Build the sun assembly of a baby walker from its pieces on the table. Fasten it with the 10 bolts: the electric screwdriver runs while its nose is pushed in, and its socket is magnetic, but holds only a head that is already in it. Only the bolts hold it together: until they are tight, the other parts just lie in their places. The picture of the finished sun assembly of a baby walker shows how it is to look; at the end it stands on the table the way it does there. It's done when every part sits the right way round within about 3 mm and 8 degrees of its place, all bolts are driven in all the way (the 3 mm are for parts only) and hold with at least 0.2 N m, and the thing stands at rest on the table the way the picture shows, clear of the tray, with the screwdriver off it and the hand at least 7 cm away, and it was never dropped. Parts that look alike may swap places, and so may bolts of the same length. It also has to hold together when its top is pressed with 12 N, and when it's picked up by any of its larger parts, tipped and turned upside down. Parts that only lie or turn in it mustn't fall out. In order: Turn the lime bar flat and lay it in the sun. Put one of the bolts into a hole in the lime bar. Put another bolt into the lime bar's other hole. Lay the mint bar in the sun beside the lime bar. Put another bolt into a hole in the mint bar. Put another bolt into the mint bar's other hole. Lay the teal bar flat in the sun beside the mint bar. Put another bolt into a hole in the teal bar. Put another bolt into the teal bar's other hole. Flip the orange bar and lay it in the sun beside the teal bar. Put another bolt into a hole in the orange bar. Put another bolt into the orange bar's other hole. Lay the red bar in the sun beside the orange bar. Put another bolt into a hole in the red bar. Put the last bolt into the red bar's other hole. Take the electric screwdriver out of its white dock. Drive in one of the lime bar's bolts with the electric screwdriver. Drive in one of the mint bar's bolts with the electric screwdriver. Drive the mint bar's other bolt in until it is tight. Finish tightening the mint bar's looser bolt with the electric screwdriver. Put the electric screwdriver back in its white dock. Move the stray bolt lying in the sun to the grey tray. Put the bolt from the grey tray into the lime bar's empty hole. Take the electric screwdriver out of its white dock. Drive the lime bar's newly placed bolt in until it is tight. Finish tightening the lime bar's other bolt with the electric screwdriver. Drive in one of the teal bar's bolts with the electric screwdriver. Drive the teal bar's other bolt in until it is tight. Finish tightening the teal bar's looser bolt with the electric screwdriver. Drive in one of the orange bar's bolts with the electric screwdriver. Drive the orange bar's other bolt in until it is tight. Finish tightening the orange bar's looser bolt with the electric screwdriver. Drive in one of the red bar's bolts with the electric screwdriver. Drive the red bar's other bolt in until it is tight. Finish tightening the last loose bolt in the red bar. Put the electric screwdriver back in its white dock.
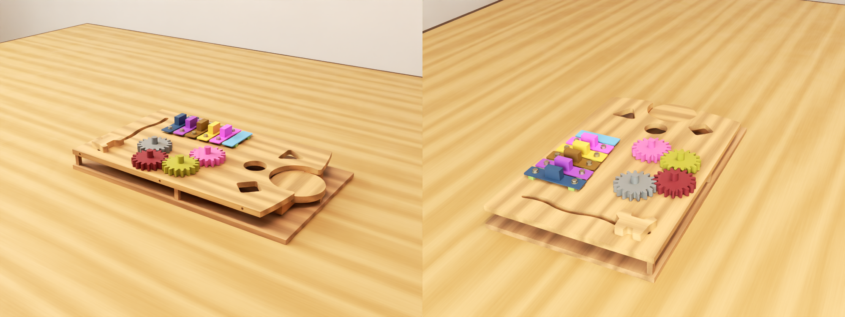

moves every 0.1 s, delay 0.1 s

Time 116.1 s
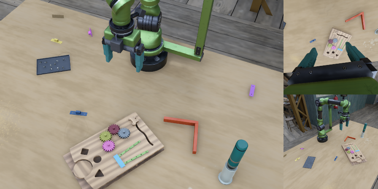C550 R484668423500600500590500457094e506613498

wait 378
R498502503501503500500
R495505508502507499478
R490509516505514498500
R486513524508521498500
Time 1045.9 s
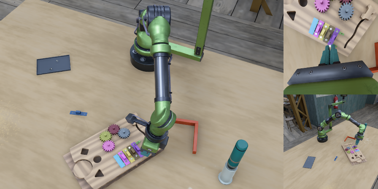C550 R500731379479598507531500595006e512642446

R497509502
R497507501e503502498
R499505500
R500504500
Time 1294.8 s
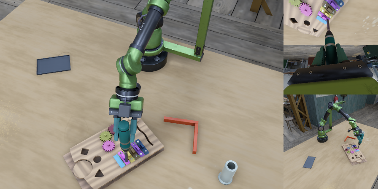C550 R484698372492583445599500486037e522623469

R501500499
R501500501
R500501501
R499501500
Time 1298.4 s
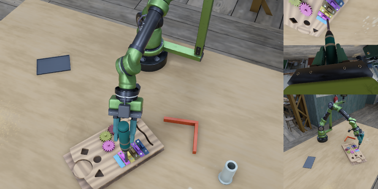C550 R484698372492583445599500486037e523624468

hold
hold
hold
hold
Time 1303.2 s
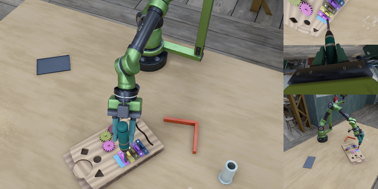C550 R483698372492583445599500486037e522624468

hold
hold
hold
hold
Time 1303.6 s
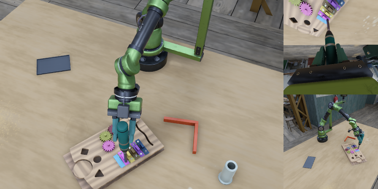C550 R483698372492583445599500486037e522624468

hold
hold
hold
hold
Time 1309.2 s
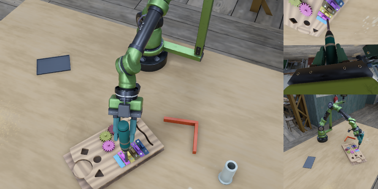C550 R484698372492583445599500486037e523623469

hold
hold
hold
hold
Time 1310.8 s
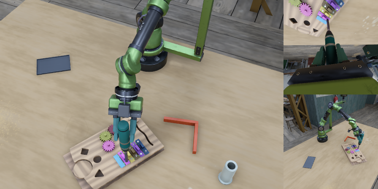C550 R484698372492583445599500486037e523623469

hold
hold
hold
hold
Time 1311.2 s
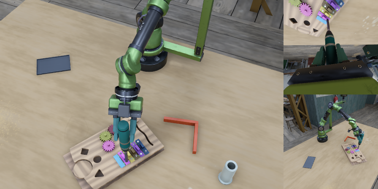C550 R484698372492583445599500486037e523623469

hold
hold
hold
hold
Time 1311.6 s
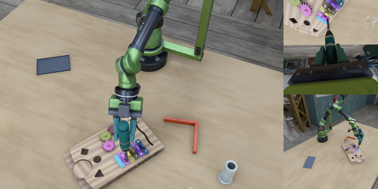C550 R484698372492583445599500486037e523623469

hold
hold
hold
hold
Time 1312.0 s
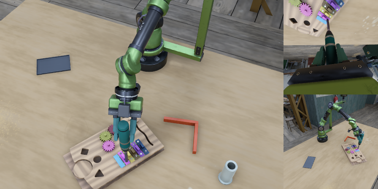C550 R484698372492583445599500486037e523623469

hold
R500498500
R500492501
R499487502
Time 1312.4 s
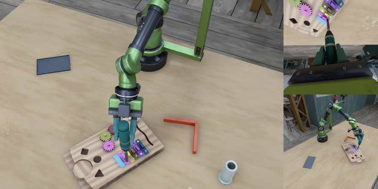C550 R484698372493583445599500486037e523623469

R496488505
R494492506
R495496504
R497497502500501501500
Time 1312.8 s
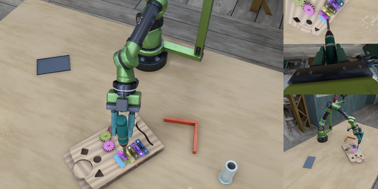C550 R482694374492583445599500486037e522622471

hold
R500499500500500500500
hold
hold
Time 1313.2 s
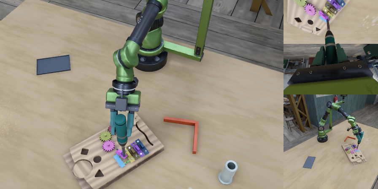C550 R482694375492583445599500486037e522622472

hold
hold
hold
hold
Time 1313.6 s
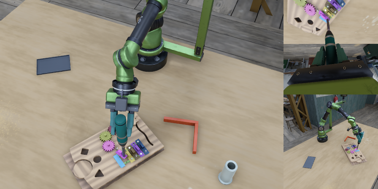C550 R482694375492583445599500486037e522622472

hold
hold
hold
hold
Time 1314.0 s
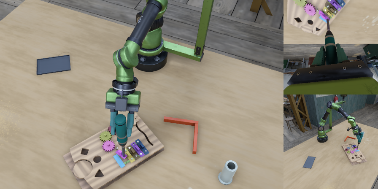C550 R482694375492583445599500486037e522622472

hold
hold
hold
hold
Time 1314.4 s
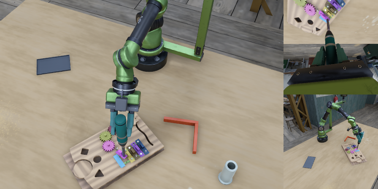C550 R482694375492583445599500486037e522622472

hold
hold
hold
hold
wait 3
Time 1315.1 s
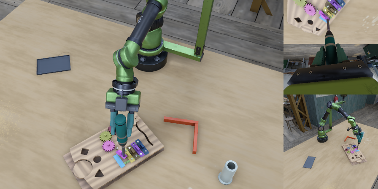C550 R482694375492583445599500486037e522622472

hold
hold
hold
hold
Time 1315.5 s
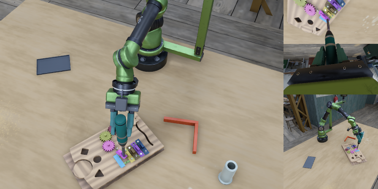C550 R482694375492583445599500486037e522622472

hold
hold
hold
hold
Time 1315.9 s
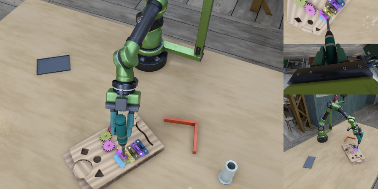C550 R482694375492583445599500486037e522622472

hold
hold
hold
hold
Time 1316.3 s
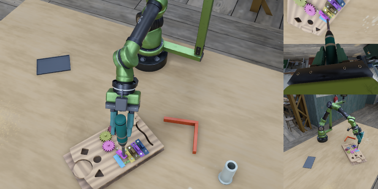C550 R482694375492583445599500486037e522622472

hold
hold
hold
hold
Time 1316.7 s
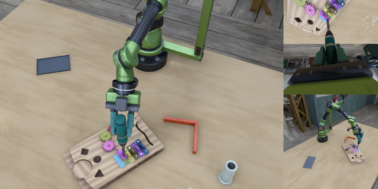C550 R482694375492583445599500486037e522622472

hold
hold
hold
hold
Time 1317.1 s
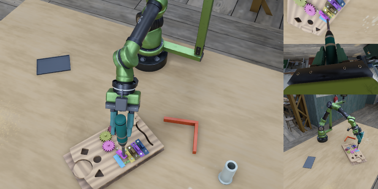C550 R482694375492583445599500486037e522622472

hold
hold
hold
hold
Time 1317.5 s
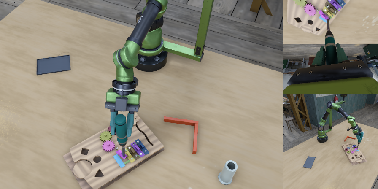C550 R482694375492583445599500486037e522622472

hold
hold
hold
hold
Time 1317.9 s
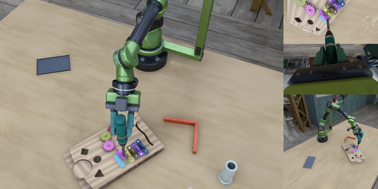C550 R482694375492583445599500486037e522622472

hold
hold
hold
hold
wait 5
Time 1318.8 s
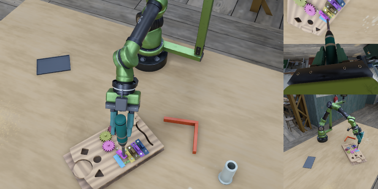C550 R482694375492583445599500486037e522622472

hold
hold
hold
hold
hold
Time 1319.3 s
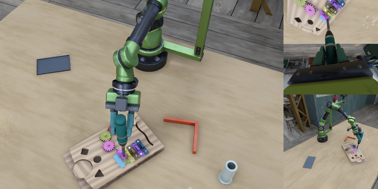C550 R482694375492583445599500486037e522622472

hold
hold
hold
hold
hold
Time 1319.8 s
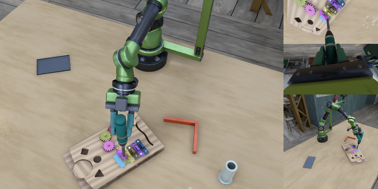C550 R482694375492583445599500486037e522622472

hold
hold
hold
hold
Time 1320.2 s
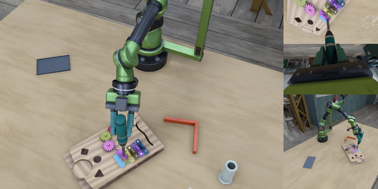C550 R482694375492583445599500486037e522622472

hold
hold
hold
hold
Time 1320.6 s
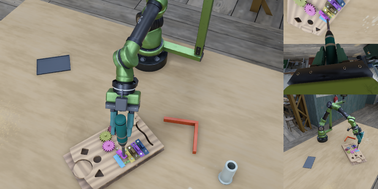C550 R482694375492583445599500486037e522622472

hold
hold
hold
hold
hold
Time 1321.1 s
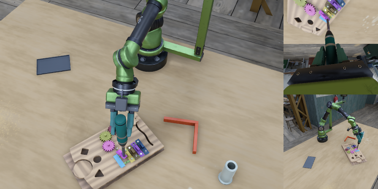C550 R482694375492583445599500486037e522622472

hold
hold
hold
hold
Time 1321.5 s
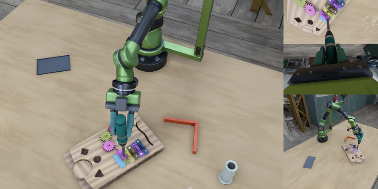C550 R482694375492583445599500486037e522622472

hold
hold
hold
hold
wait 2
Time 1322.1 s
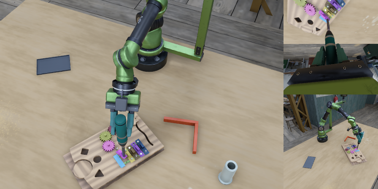C550 R482694375492583445599500486037e522622472

hold
hold
hold
hold
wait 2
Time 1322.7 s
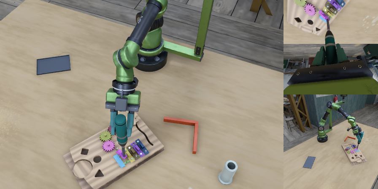C550 R482694375492583445599500486037e522622472

hold
hold
hold
hold
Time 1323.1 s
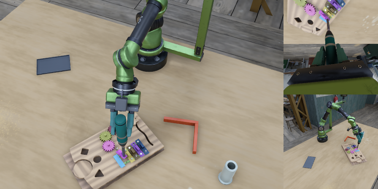C550 R482694375492583445599500486037e522622472

hold
hold
hold
hold
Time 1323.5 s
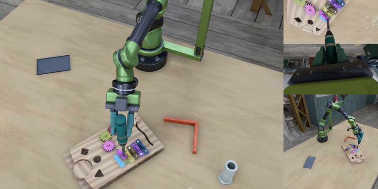C550 R482694375492583445599500486037e522622472

hold
hold
hold
hold
hold
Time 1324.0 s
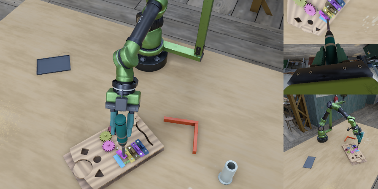C550 R482694375492583445599500486037e522622472

hold
hold
hold
hold
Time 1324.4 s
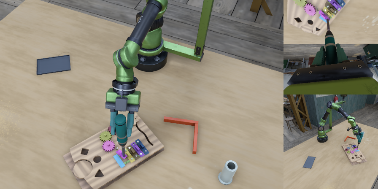C550 R482694375492583445599500486037e522622472

hold
hold
hold
hold
hold
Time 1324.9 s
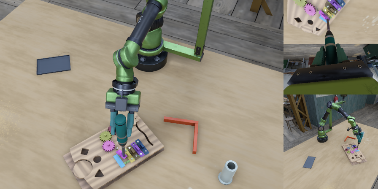C550 R482694375492583445599500486037e522622472

hold
hold
hold
hold
hold
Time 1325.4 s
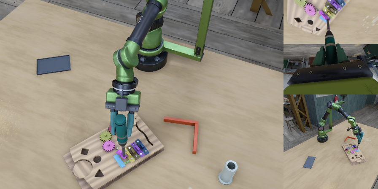C550 R482694375492583445599500486037e522622472

hold
hold
hold
hold
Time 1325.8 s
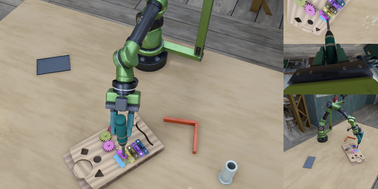C550 R482694375492583445599500486037e522622472

hold
hold
hold
hold
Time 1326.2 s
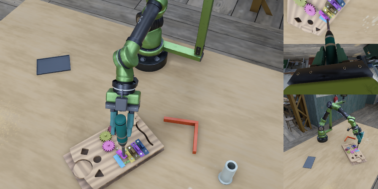C550 R482694375492583445599500486037e522622472

hold
hold
hold
hold
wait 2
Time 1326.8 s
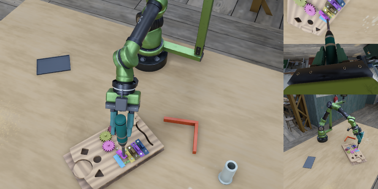C550 R482694375492583445599500486037e522622472

hold
hold
hold
hold
hold
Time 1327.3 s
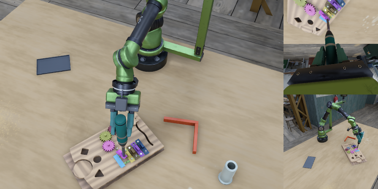C550 R482694375492583445599500486037e522622472

hold
hold
hold
hold
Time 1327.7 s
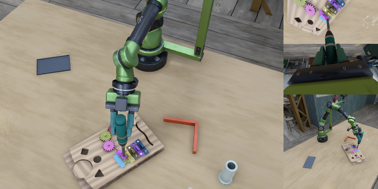C550 R482694375492583445599500486037e522622472

hold
hold
hold
hold
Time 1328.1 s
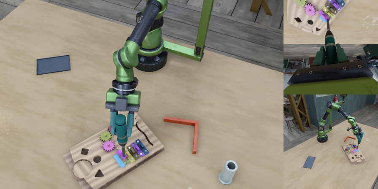C550 R482694375492583445599500486037e522622472

hold
hold
hold
hold
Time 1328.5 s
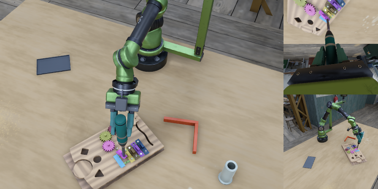C550 R482694375492583445599500486037e522622472

hold
hold
hold
hold
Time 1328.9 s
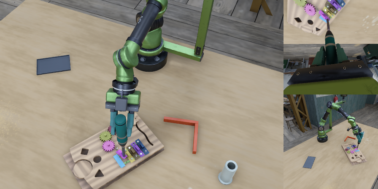C550 R482694375492583445599500486037e522622472

hold
hold
hold
hold
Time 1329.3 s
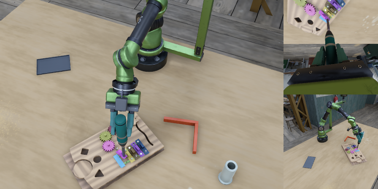C550 R482694375492583445599500486037e522622472

hold
hold
hold
hold
hold
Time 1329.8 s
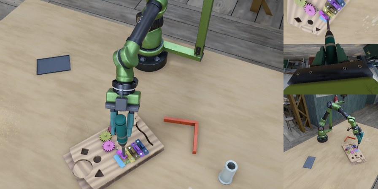C550 R482694375492583445599500486037e522622472

hold
hold
hold
hold
